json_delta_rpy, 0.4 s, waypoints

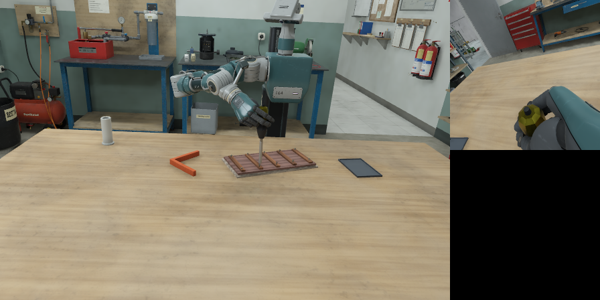R 603 -134 187, -2 83 -56, 100 0 -5, 0, tips 14 39 122, 23 49 123, 6 50 123, -10 44 55, -22 42 51. Base. Camera 1684 -306 527, -92 2 -38, 1 100 4

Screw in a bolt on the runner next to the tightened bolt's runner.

{"arm": {"position": {"x": 0.2, "y": -1.1, "z": -2.2}, "rotation": {"roll": -0.1, "pitch": 0.0, "yaw": 0.0}, "thumb": {"thumb_x": 1.8, "thumb_y": 30.9, "thumb_z": -16.0}, "index": {"index_x": -3.0, "index_y": -11.0, "index_z": -5.0}, "middle": {"middle_x": -1.0, "middle_y": -12.9, "middle_z": -8.8}, "ring": {"ring_x": 0.0, "ring_y": -1.5, "ring_z": 1.2}, "little": {"little_x": 0.7, "little_y": -0.7, "little_z": 0.3}}}
